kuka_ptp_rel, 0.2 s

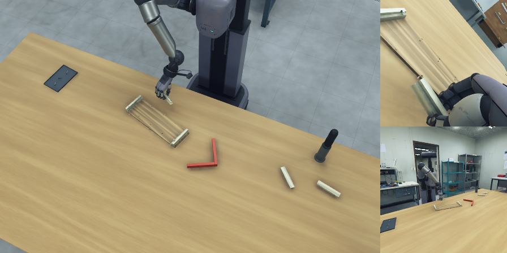R joints 130 16 34 123 63 53 -49, 463 -64 54, 1 1 -100, 94 -33 0, 11, tips 13 26 105, 18 50 105, 3 48 105, -10 46 102. Torso joints 683. Base. Camera 1411 528 1552, -48 -23 -85, -43 90 -1

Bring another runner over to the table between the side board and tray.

PTP_REL {A1 -0.02, A2 -0.05, A3 0.03, A4 -0.04, A5 0.05, A6 0.02, A7 -0.01}
GRIP(0.0)
SET_base({forward 0.0, left -58.4, turn_left 0.00})
